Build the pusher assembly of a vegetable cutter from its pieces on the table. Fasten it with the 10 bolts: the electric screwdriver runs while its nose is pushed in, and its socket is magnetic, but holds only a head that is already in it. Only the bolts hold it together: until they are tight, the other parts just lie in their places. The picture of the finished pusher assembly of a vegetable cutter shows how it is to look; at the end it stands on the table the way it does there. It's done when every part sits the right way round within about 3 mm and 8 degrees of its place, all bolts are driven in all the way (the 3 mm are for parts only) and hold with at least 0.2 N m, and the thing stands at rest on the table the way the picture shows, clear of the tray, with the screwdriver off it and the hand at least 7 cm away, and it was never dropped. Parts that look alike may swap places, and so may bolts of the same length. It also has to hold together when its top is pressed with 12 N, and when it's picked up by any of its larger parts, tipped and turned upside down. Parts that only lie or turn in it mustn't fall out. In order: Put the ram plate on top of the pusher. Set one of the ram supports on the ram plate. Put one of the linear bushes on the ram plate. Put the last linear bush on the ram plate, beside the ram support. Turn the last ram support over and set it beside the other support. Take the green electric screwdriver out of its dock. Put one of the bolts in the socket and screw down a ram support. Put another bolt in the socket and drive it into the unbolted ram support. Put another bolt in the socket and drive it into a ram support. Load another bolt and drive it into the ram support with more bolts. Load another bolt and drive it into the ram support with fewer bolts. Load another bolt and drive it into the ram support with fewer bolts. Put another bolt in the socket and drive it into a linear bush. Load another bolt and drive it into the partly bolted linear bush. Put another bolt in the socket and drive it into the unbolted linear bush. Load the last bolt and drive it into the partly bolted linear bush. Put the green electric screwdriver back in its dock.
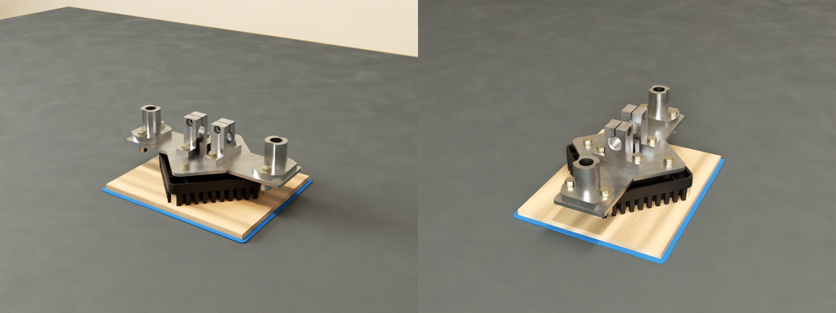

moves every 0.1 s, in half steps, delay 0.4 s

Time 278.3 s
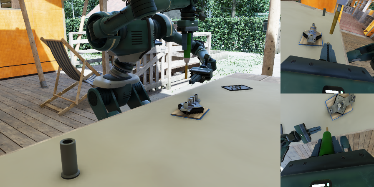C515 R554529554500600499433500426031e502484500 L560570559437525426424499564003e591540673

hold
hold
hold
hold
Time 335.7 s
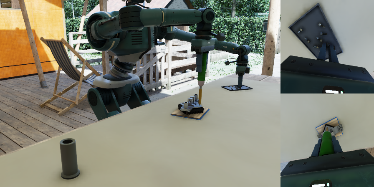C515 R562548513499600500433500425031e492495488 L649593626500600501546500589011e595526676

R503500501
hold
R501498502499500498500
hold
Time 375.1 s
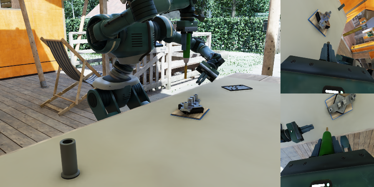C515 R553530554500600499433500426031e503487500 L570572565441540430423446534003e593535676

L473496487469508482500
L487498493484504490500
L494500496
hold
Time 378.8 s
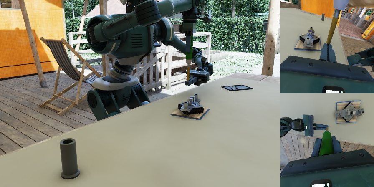C515 R557532557500600500476500403031e506490503 L556571556437519425423500564003e588551672

R497502499500580500500
R499500503498606501500
R500502504500610500500
R500504504500610500500
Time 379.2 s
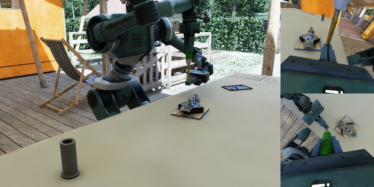C515 R556532556501600500533500406031e506491502 L556571556437519425424500564003e588550672

R499504503500588500500
R500504500500546500500
R500500500500514500500
hold
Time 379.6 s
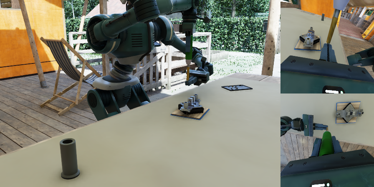C515 R556532557500600499459500409031e505487503 L556571556437519425424500564003e588550672

hold
R500500500
R500500500500500500500
hold
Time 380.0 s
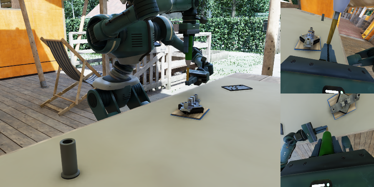C515 R556532557500600499433499426031e505485503 L556571556437519425424500564003e588550672

hold
hold
hold
L500500500500500500514
L500500500500500500508
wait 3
R500496500 L502500504
R502494499 L506500508
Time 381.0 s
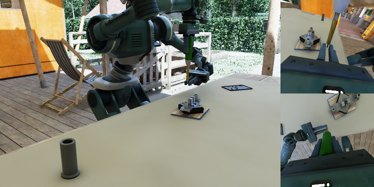C515 R556533557500600499433499426031e505485503 L556571556437519425424500564011e588550672

R502492490 L518500518505500502500
R502492479 L530502527511498503503
R503494458 L545504540523496506500
R505498439 L558508551537492510495
R504504424 L568512557549486513500
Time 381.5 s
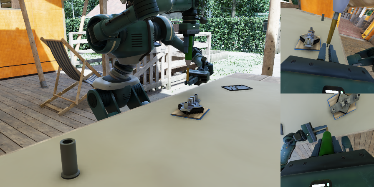C515 R556532557500600499433499426031e505485503 L557571557437519425424500564011e587550672

R506508416 L572516562557482516500
R508506415 L581512562562478515500
R510504414 L589506564561474514500
R508508419 L590504566560470512500
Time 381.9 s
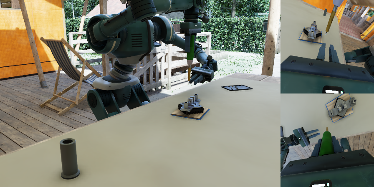C515 R557532549500600499433499426031e501486499 L566572565438528427422486561012e589541678

R505516430 L587504568559466510500
R503524449 L586504566558464508500
R501528468 L586504566556460507500
R500524482 L583506565555456506500
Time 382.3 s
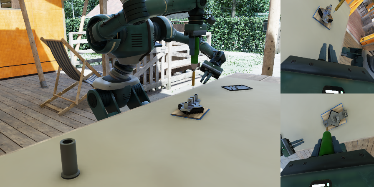C515 R559533531500600500433500426031e495489493 L583574579445552435417455534008e590528684

R501518493 L580508564553454502500
R500510500 L582508564549454499500
R501504502 L584510567547452496500
L585510569544448493500
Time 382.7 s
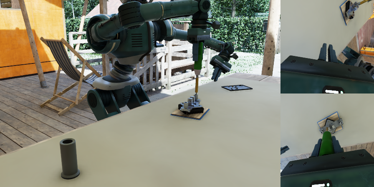C515 R559538519500600500433500426031e491493490 L601575593456574448418444490008e590521686

L584510567543448492500
L581514566539448489500
L579520563537446485500
L573522559533450485500
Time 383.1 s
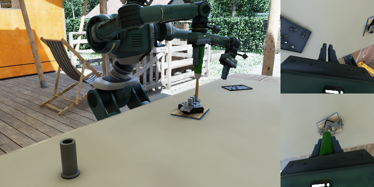C515 R560541518500600499433500426031e491494489 L619576607471589466430456444008e590520686

L567520551527456486500
L551516539518468486500
L533512526512480489500
L518508513508490494500
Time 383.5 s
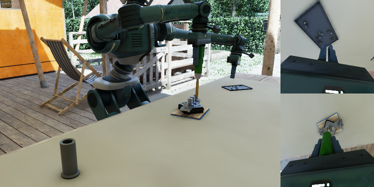C515 R560541518500600499433500426031e491494489 L636579622488598486457482412008e592520684

L507504505
hold
hold
hold
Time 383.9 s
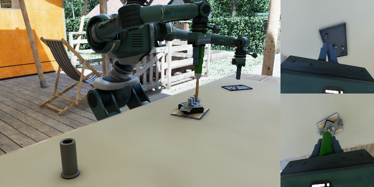C515 R560541518500600499433499426031e491494489 L647582631498600499480498402008e593522682

hold
hold
hold
hold
hold
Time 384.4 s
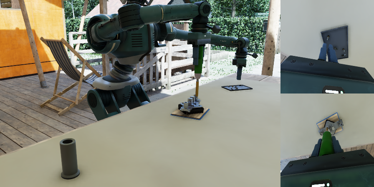C515 R560541518500600499433500426031e491494489 L648583632500600500481500402008e593522681

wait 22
R498500501 L502502499
R497502504 L504506500
R496504502 L506508499
L507510501
R500502500 L506510499
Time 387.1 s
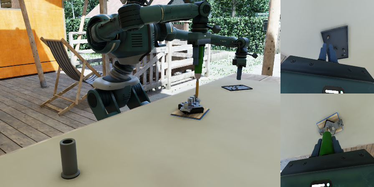C515 R560541518500600499433500426031e491494489 L648583631499600500481500402008e593522681

R501504502 L506510499500502500500
R498504501 L504510500
R498504501 L504510500
L504510498
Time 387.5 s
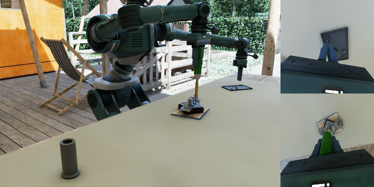C515 R559542519500600499433500426031e491495489 L649584631499600500481500402008e594523680

R500502500 L502512499
R500504500 L500512500
L500510500
R499502498 L500510500
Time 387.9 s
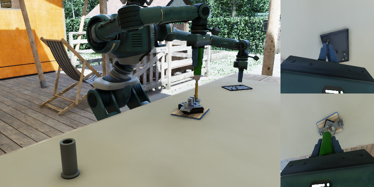C515 R559543519500600499433500426031e491495489 L650587631499600500480500402008e594524679

R499504498 L500510500
L500510500
R503500501 L500510500
R505498502 L500508500
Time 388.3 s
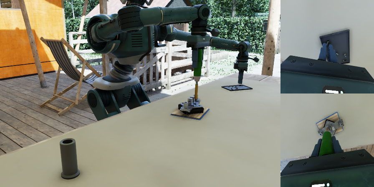C515 R559544519500600499433499426031e491496488 L651589631499600500480500402008e594525679

R505500504 L502506499
R499498503 L504504500
R495498503 L506500499
R494498501 L508498498
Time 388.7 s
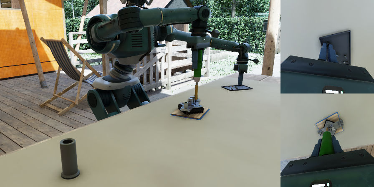C515 R559545518500600499433500426031e491496488 L651591631499600500480500402008e594526679

R495498498 L510498497
R497498495 L511500499
R499498494 L509500500
R503498496 L505502502
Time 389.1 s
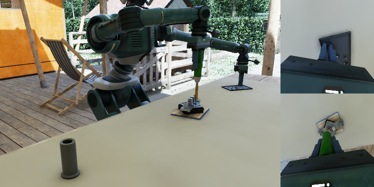C515 R559545519500600499433499426031e491496489 L652592631499600500480500402008e595526678

R504498500 L503504501
R505500502e505494504 L500506500
R503500505 L498506501
R500500504
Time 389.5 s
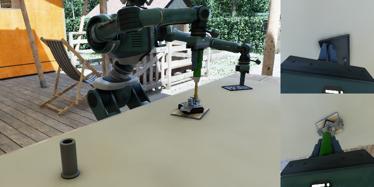C515 R559545518500600499433500426031e490496488 L654592631499600500480500402008e595527676

R497502504
R497504499
R497508499
hold
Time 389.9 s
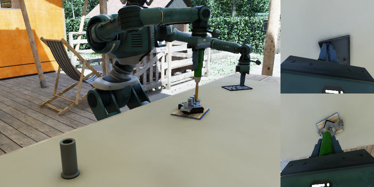C515 R559545518500600499433499426031e491495489 L654593631499600500480500402008e595528676

hold
L500500500500500500493
hold
hold
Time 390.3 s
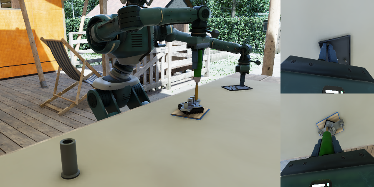C515 R559546519501600499433500426031e490496488 L654593631499600500480500402008e595527676

R498504501
hold
hold
hold
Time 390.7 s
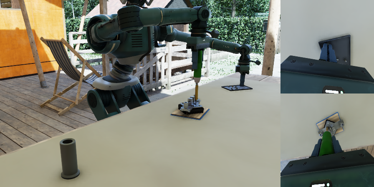C515 R559546519501600499433500426031e490496488 L654593631499600500480500402003e595527676

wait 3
R500504500
R502498499
R502494499
R503498501
R501498502
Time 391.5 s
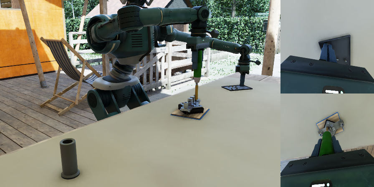C515 R559546519501600499433500426031e490496488 L654593631499600500480500402003e595527676

R499500503
R497502504
R496502502
R496502500
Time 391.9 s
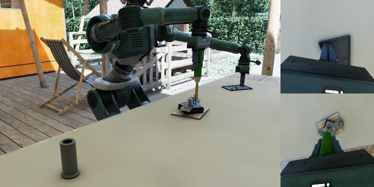C515 R560545519500600499433499426031e491495489 L654593631499600500480500402003e595527676

R496500497
R498500496
R500500496
hold
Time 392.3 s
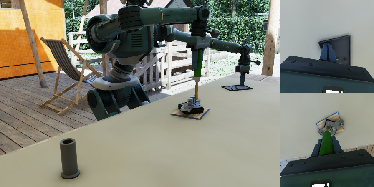C515 R559545519500600499433500426031e491495489 L654593631499600500480500402003e595527676

R504500498
hold
R503500501
R502498504
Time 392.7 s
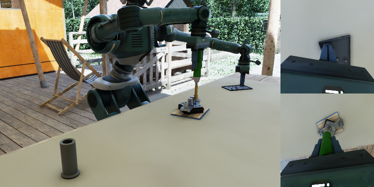C515 R559545519500600500433500426031e490496488 L654593631499600500480500402003e595527676

R499498503
R498500501
hold
R500500500
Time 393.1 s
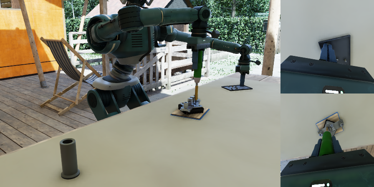C515 R559546519500600499433499426031e491496489 L654593631499600500480500402003e595527676

hold
hold
hold
hold
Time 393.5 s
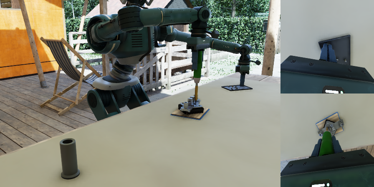C515 R559546519500600499433499426031e491496489 L654593631499600500480500402003e595527676

Re503528496
R501502502
R500508500
R501510502
R500512500
R500512500
R500514500
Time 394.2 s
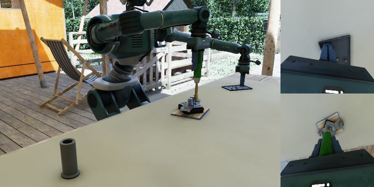C515 R559547519500600499433499426031e491500488 L654593631499600500480500402003e595528676

hold
hold
hold
hold
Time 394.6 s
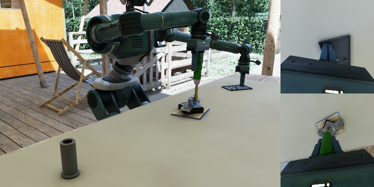C515 R559548519500600499433499426031e491500488 L654593631499600500480500402003e595528676

hold
hold
R501510502
hold
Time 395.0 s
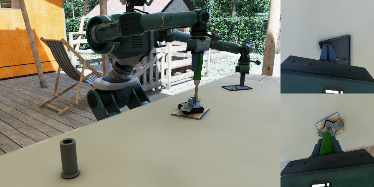C515 R559548519500600498433499426030e491500488 L654593631499600500480500402003e595528676

hold
R500510500
R500512500
hold
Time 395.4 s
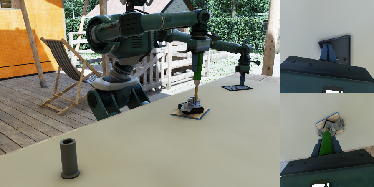C515 R559549519500600499434499425031e491501488 L654593631499600500480500402003e595528676

hold
hold
R500510500
R500512500
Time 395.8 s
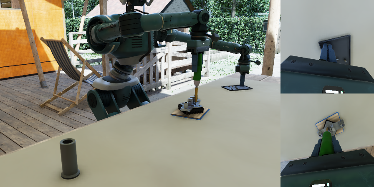C515 R559549519500600499434499425031e491501488 L654593631499600500480500402003e595528676

hold
hold
hold
hold
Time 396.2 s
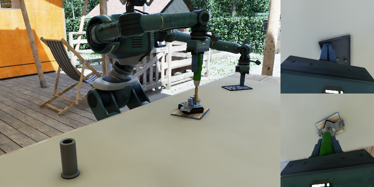C515 R559549519500600499434499425031e491501488 L654593631499600500480500402003e595528676

R501512502
hold
hold
hold
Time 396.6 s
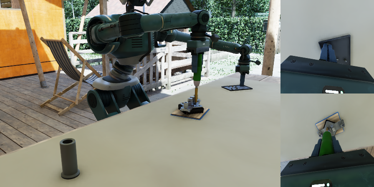C515 R559549519500600499434499425031e491501488 L654593631499600500480500402003e595528676

R500512500
hold
hold
hold
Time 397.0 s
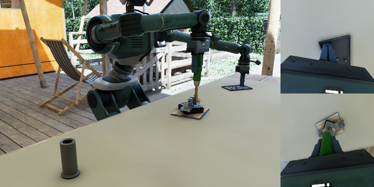C515 R559550519500600499434499425031e492501488 L654593631499600500480500402003e595528676

hold
hold
R500512500
hold
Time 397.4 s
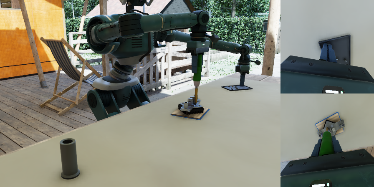C515 R559550519500600499434499425031e491501488 L654593631499600500480500402003e595528676

hold
hold
hold
hold
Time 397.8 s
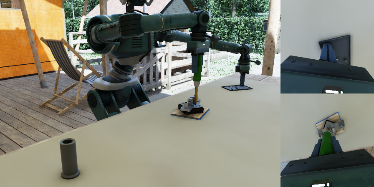C515 R559550519500600499434499425031e491501488 L654593631499600500480500402003e595528676

R500512500
hold
hold
hold
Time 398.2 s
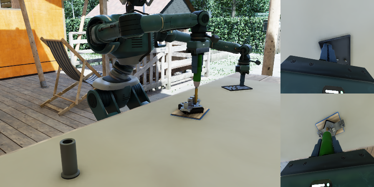C515 R559550519500600499433499426031e491501488 L654593631499600500480500402003e595528676

hold
hold
hold
hold
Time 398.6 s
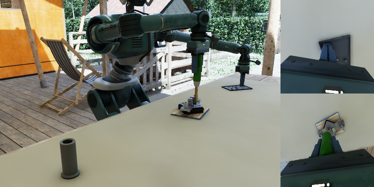C515 R559550519500600499433499426031e491501488 L654593631499600500480500402003e595528676

Re503546496 Le502490499
hold
R500514500
hold
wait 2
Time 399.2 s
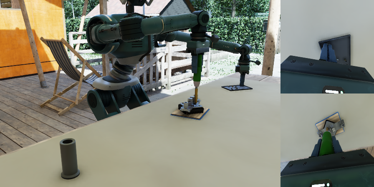C515 R559550519500600499433499426031e492504488 L654593631499600500480500402003e595527676

R500512500 L502498499
R500508500 L502492499
R500500500 L495478494498504501500
R499488503 L482464487496510505500
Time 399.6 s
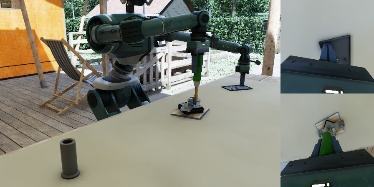C515 R559550519500600499433499426031e492506488 L654593631499600500480500402003e596526676

R499474503 L467456474490518507500
R499456503 L451454462483528511500
R500440504e501460506 L435458452478538514500
R499436507e500446509 L423466443472544516500
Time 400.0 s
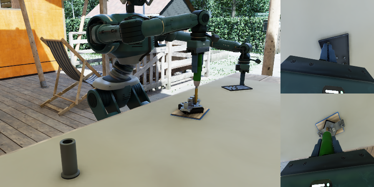C515 R559549519500600499433499426031e492506488 L653590630499600499478499402003e595526676

R497442517 L417474439469548514500
R497452533e507460514 L413482436466548513500
R493468556e507456519 L414488434463548510500
R489478575 L415490431460548509500
